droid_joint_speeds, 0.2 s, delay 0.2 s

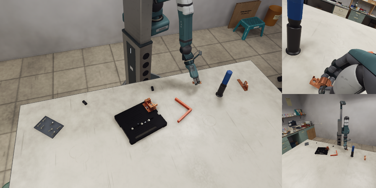R joints 96 47 117 -25 35, 37 -552 47, 32 -19 -93, -54 -84 -1, 10, tips 15 34 124, 24 59 125, 6 59 125. Torso joints 636. Base. Camera -812 -1145 1047, 36 54 -76, 84 -55 0

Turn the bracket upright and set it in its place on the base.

[0.00, 0.10, -0.05, -0.05, 0.00, 1.00, 0.000, 0.000, 0.000, 0.000, 0.000, 0.000, 0.000, 0.000, 0.000, 0.000, 0.000, 0.000, 0.00]
